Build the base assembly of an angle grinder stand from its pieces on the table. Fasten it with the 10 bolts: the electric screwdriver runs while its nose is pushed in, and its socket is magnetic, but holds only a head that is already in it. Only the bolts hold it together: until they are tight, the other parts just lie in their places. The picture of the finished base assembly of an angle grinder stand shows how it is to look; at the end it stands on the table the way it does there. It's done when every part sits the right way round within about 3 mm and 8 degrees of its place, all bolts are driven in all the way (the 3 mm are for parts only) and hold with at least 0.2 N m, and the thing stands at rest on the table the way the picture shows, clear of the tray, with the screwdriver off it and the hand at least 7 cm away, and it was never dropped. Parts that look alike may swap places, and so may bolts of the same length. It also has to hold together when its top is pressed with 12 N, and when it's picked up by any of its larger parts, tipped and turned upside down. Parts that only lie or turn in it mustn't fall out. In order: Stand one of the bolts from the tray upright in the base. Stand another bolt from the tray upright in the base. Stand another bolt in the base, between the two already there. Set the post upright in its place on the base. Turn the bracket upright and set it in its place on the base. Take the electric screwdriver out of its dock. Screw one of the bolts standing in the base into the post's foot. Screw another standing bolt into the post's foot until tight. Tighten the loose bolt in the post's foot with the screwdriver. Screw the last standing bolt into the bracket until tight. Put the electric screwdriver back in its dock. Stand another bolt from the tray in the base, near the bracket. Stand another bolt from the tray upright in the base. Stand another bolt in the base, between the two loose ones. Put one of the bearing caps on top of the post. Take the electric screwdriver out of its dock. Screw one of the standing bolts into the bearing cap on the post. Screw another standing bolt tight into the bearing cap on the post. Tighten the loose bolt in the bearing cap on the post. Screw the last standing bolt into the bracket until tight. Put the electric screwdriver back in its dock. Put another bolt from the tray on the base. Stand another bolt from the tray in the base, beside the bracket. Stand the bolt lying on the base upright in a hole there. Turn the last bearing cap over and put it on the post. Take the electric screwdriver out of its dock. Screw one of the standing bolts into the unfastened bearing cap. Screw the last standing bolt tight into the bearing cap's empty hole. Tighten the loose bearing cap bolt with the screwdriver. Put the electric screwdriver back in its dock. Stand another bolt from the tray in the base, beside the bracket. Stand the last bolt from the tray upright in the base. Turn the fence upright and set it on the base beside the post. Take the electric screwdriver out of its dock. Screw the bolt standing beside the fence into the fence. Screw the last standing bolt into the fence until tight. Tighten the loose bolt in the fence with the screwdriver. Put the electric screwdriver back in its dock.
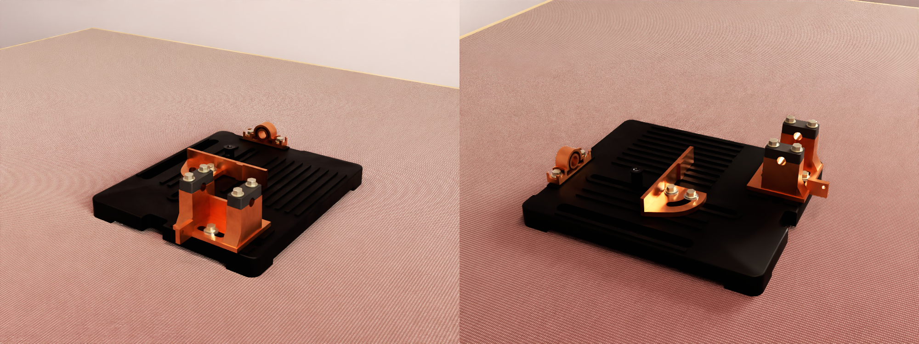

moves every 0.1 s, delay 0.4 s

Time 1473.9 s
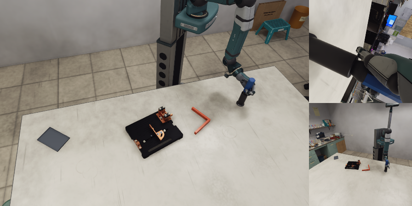C549 R630730461484543411598500482000t564596580i522548591m505541580e608615515

Ri500497492
Rm500500491
R499498499i500497491
R500492499m500501491
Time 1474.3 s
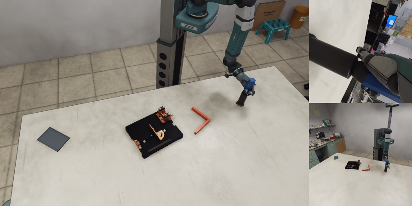C549 R631730460484543411598500482000t564596580i521545590m505539579e608615515

R500484499i500497491m500501491
R499472500m500501491
R499465500m500501491
R500462500i500497491m500501490
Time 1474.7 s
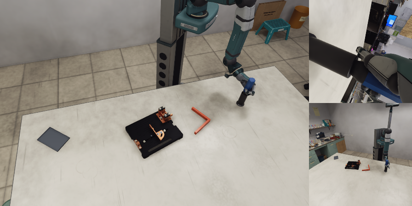C549 R630729460484543411598500482000t564596579i521543588m505537578e607614515

R501462500
R501463500
R500466500i500498490m500501490
R500473500
